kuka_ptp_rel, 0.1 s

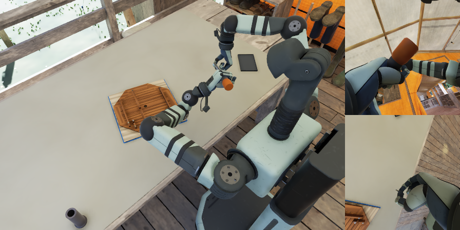R joints 142 28 41 87 71 -62 85, 481 -196 186, 21 66 -72, -60 -50 -63, 0, tips 15 33 90, 16 44 92, 6 37 59, -8 35 52. L joints 99 16 57 101 -68 -27 -51, 321 -123 288, -61 -79 -9, -16 23 -96, 0, tips 30 -53 86, 17 -31 58, 5 -30 57, -8 -28 51. Torso joints 580. Base. Camera -74 531 994, 48 -39 -79, -66 -75 -4

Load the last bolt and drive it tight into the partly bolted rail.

R: PTP_REL {A1 -0.52, A2 0.40, A3 1.90, A4 0.42, A5 -0.11, A6 0.11, A7 2.78}
L: GRIP(0.6)
L: SET_middle({middle_x -1.2, middle_y -0.9, middle_z 0.9})
